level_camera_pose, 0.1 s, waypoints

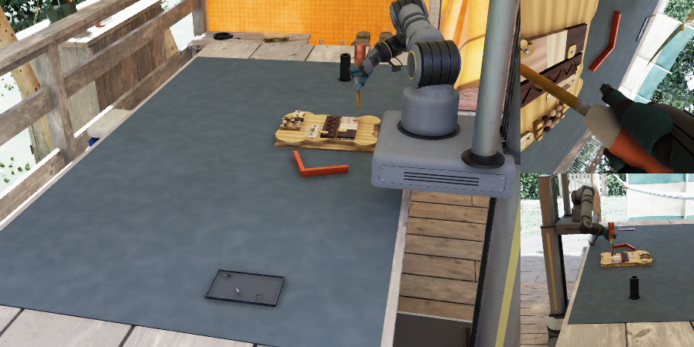R 241 665 1953, -85 39 36, -37 6 -93, 0, tips 58 79 66, 17 26 67, 4 21 56. Base. Camera 831, -2 46 89, 100 4 0
R560666738415539536463506407000t500500500i500500500m500500500 B500500500

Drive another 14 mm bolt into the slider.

R560666738416540536463506407000t497501502i501499493m501503495 B499499500
